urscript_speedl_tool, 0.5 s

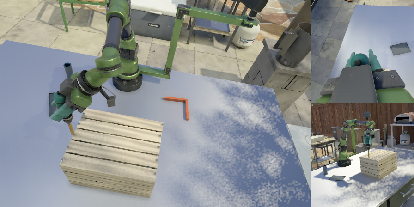R -225 500 355, -69 70 -18, -25 0 97, 39. Camera 840, 9 77 63, 99 -12 0

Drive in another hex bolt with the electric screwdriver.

speedl(in_tool([-0.001, 0.000, 0.002, 0.00, 0.00, 0.00]), a=5)
rq_move(176)
